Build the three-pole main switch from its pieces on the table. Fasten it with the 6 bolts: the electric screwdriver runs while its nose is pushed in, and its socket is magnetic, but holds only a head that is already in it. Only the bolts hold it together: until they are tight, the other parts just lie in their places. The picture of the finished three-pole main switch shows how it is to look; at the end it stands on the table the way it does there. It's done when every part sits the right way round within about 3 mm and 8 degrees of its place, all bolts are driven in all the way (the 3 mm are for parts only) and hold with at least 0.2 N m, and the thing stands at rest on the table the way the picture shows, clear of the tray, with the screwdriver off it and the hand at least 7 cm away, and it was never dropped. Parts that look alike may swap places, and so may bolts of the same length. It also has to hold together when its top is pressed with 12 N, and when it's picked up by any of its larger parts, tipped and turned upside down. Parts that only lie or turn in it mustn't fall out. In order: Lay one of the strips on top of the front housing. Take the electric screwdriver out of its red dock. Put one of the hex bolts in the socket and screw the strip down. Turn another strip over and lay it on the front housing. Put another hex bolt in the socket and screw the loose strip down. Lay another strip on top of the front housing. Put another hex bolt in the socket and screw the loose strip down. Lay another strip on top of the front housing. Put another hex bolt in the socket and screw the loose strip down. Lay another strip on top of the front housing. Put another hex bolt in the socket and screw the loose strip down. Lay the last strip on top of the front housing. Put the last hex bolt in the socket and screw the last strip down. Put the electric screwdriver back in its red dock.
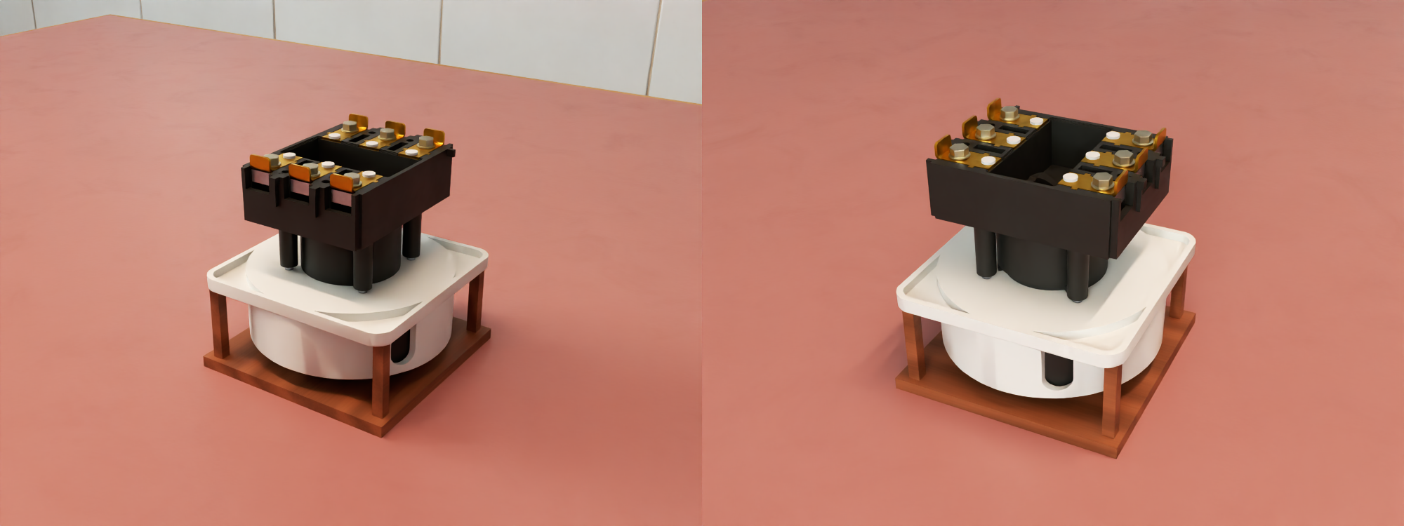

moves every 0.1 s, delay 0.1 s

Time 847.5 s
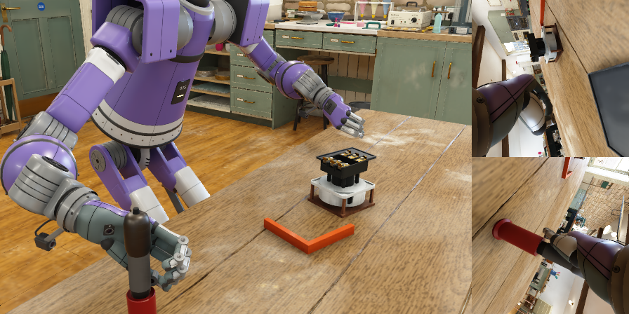C521 R474593375537534414589512543000t565595580i523579603m505582610r487577605e408577472 L589600555586549486516500599000t517458606i519450607m506455563r490457556e532573657

hold
Re498498500
R504500504
R510500509
R516500515
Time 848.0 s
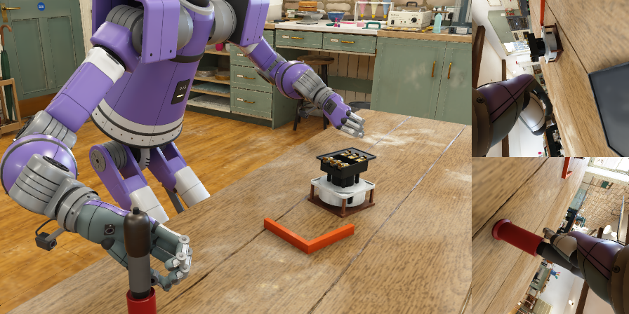C521 R475593376537534414589512543000t565595580i523581605m505584611r487578606e408577473 L589600555586549486516500599000t517458606i519450607m506455563r490457556e532573657

R522500519
R524500520
R523499519
R518499516
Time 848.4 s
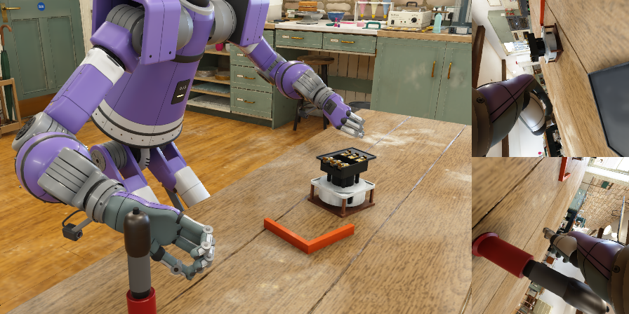C521 R483593383537534414589512543000t565595580i523581605m505584611r487578606e406578475 L589600555586549486516500599000t517458606i519450607m506455563r490457556e532573657

R513500513
R507500507
hold
hold
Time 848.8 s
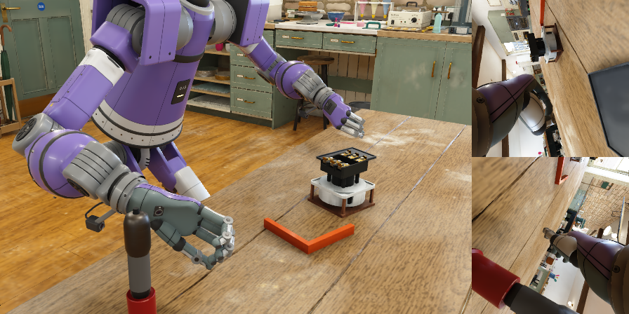C521 R489593389537534414589512543000t565595580i523581605m505584611r487578606e406579476 L589600555586549486516500599000t517458606i519450607m506455563r490457556e532573657

R500500500
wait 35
Lt502496498i501503497m500501502r500501501
Lt500507501i499490500m500501505r500502505
Lt499520502i497479501m500502508r500501505
Lt499523503i497476501m500501508r500501506
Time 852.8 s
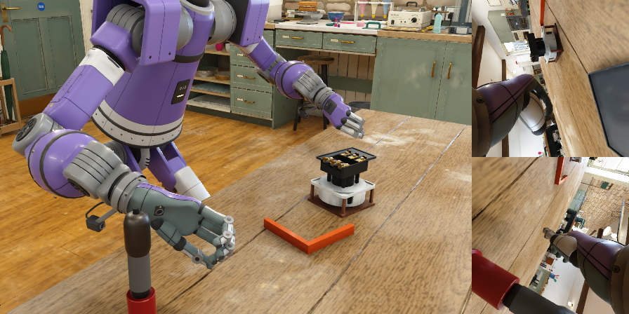C521 R489593389537534414589512543000t565595580i523581605m505584611r487578606e406579476 L589600555586549486516500599000t517459605i520448607m506456566r490458558e532573657

Lt499516501i498483500r500501505
Lt499508500r500501504
Lt500503499m500499501
Lt500502499
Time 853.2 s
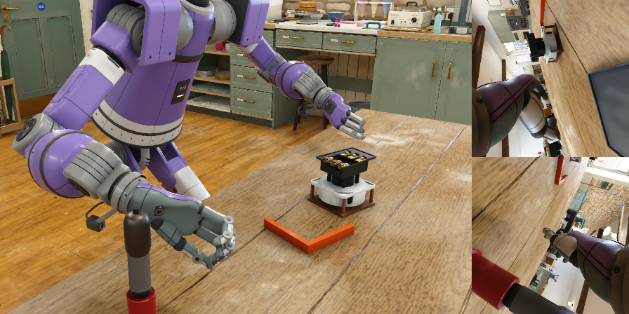C521 R489593389537534414589512543000t565595580i523581605m505584611r487578606e406579476 L589600555586549486516500599026t516481608i517424608m506457574r490460565e532573657

hold
hold
hold
hold
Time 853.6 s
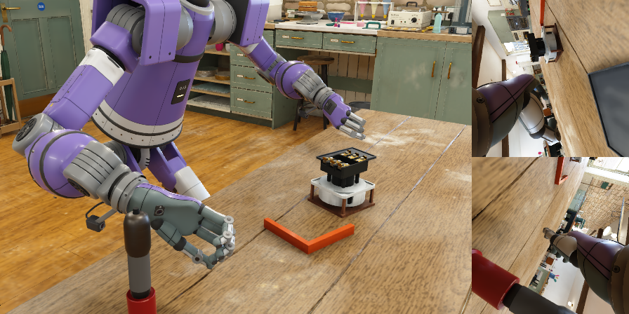C521 R489593389537534414589512543000t565595580i523581605m505584611r487578606e406579476 L589600555586549486516500599029t516483607i516423608m506456574r490460566e532573657

hold
hold
hold
hold
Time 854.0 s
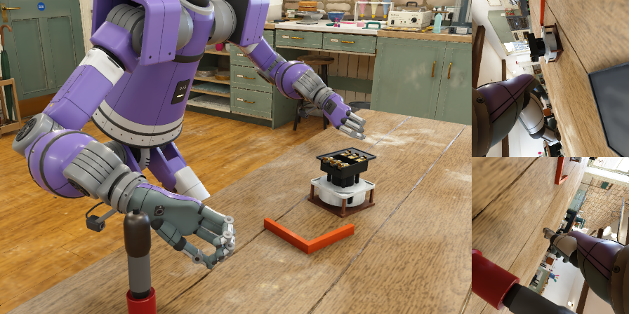C521 R489593389537534414589512543000t565595580i523581605m505584611r487578606e406579476 L589600555586549486516500599029t516483607i516423608m506456574r490460566e532573657

done
